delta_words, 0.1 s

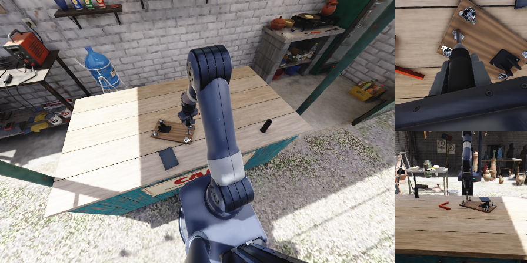R -64 671 538, -9 99 13, -82 0 -57, 33. Base. Camera 1604, 0 82 57, 100 0 0

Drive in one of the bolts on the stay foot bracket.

R down 2 close 33
